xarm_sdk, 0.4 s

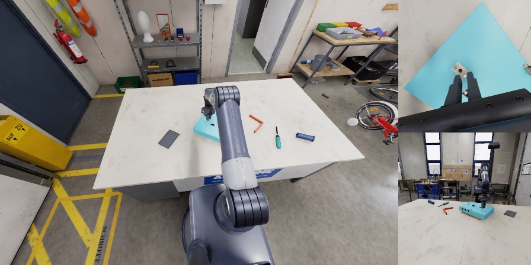R 684 3 91, -1 -1 -100, 52 -86 0, 13. Base. Head -6 54. Camera 15 146 842, 58 -6 -81, -10 -99 0
arm.set_servo_cartesian([683.9, 3.2, 90.6, 179.9, 0.7, 31.1])
arm.set_gripper_position(102)
base.move(0.0, 0.0, 0.0)
head.move(-5.9, 53.9)

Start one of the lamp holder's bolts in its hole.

arm.set_servo_cartesian([684.4, 2.4, 88.6, 180.4, 0.5, 29.6])
